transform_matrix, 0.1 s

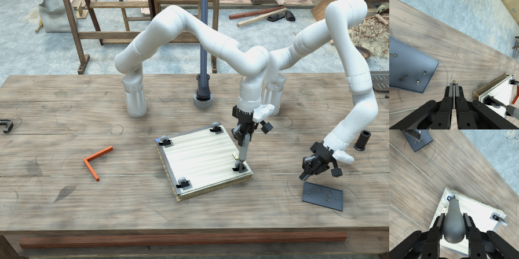R 491 131 992, 3 2 -100, 68 -73 0, 34. L 558 359 863, 18 -48 -86, 19 -84 51, 2. Camera 1311 -56 1812, -73 1 -69, 1 100 0
right matrix: 0.730 0.683 0.027 0.491 0.683 -0.730 0.024 0.131 0.036 0.000 -0.999 0.992; gripper: 0.034
left matrix: 0.964 0.191 0.184 0.558 0.258 -0.836 -0.483 0.359 0.062 0.514 -0.856 0.863; gripper: 0.002

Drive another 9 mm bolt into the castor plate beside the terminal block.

right matrix: 0.730 0.683 0.028 0.491 0.683 -0.730 0.026 0.131 0.038 0.000 -0.999 0.989; gripper: 0.025
left matrix: 0.980 0.023 0.196 0.552 0.123 -0.851 -0.511 0.347 0.155 0.525 -0.837 0.865; gripper: 0.000
